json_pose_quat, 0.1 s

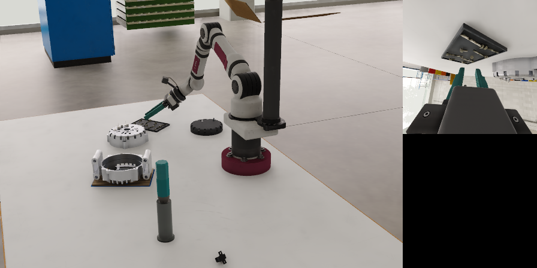R 205 -513 810, 76 -31 -57, 38 93 0, 26. Camera 748 1583 1561, -32 -87 -36, -93 36 -2
{"arm": {"position": [0.205, -0.513, 0.810], "rotation": [0.455, 0.171, 0.870, -0.088], "gripper": 0.026}}

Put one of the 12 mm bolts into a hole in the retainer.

{"arm": {"position": [0.207, -0.511, 0.796], "rotation": [0.454, 0.175, 0.869, -0.090], "gripper": 0.013}}
